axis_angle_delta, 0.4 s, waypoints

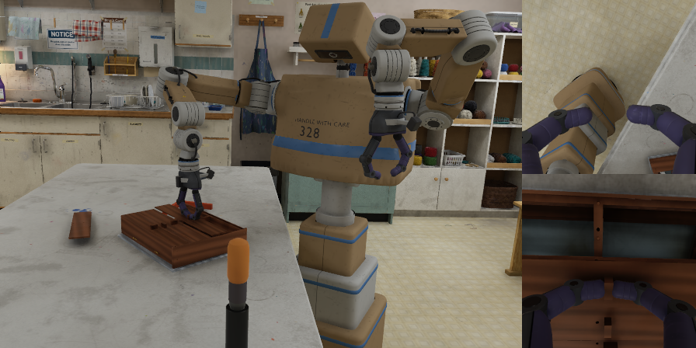R 362 -318 67, 0 4 -100, 34 94 3, 2, tips 0 -10 130, 0 9 130. L 415 245 281, -1 5 -100, 84 -53 -4, 32, tips 0 25 131, 0 -24 131. Base. Camera 1395 468 506, -86 -46 -23, -48 88 3

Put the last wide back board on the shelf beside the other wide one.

right position: 0.0 0.0 -0.2; rotation: -0.41 0.33 0.85 0.6; gripper: 0.0; thumb: 0.0 0.4 -0.3; index: 0.0 -0.8 -0.4
left position: 0.0 0.0 0.0; rotation: -0.85 0.48 0.24 0.1; gripper: 3.3; thumb: 0.0 0.0 0.0; index: 0.0 0.0 0.0
base: 0.0 0.0 0.0
